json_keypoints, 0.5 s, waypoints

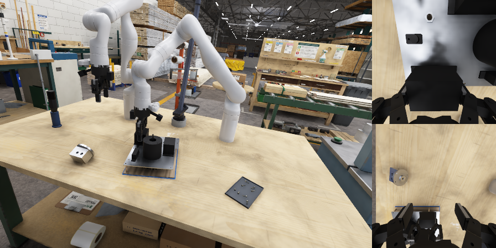R 406 -263 241, 0 0 -100, -96 -28 0, 80. L 385 -68 81, 0 -1 -100, 96 28 0, 74. Camera 1110 328 501, -89 -22 -39, -28 95 10
{"right": {"points": [406.8, -262.6, 361.3, 454.6, -249.1, 241.1, 358.4, -276.8, 241.4]}, "left": {"points": [384.7, -67.1, 201.3, 429.9, -55.1, 81.3, 340.0, -81.0, 81.3]}}

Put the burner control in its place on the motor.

{"right": {"points": [406.8, -262.2, 361.1, 454.6, -249.1, 240.9, 358.3, -276.6, 241.3]}, "left": {"points": [384.7, -67.3, 197.7, 425.2, -56.7, 77.7, 344.7, -79.8, 77.7]}}
